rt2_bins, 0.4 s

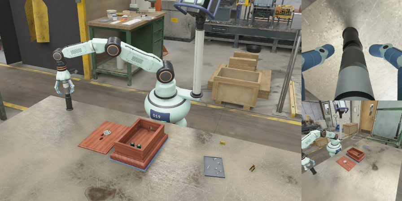R 269 -584 136, 0 7 -100, 87 50 4, 61, tips 0 -39 147, 33 20 147, -33 20 147. Base. Camera 1561 565 907, -82 -34 -45, -39 92 2

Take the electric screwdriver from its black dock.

0 128 128 125 128 128 128 150 128 130 128 125 126 127 130 126 128 128 128 128
